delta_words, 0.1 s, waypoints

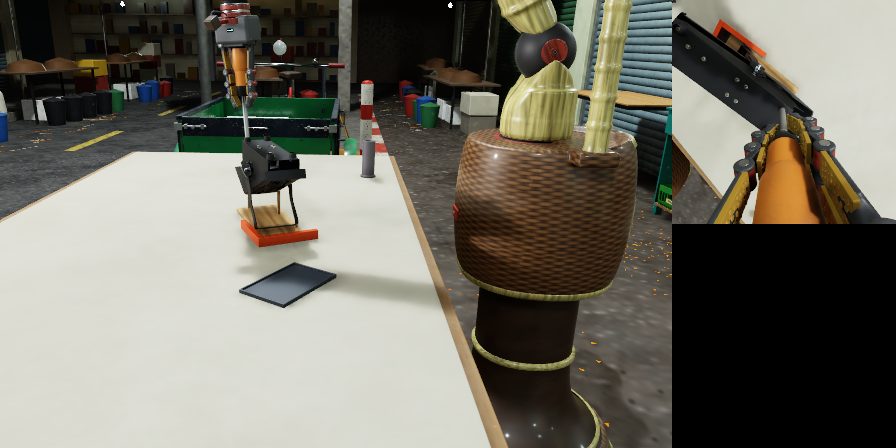R -208 129 1286, 6 100 0, -89 5 45, 25. Base. Camera 400, 0 31 95, 100 -1 0

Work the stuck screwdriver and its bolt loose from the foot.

R right 1 up 3 tipnear 1 tipright 1 close 19 B500500500
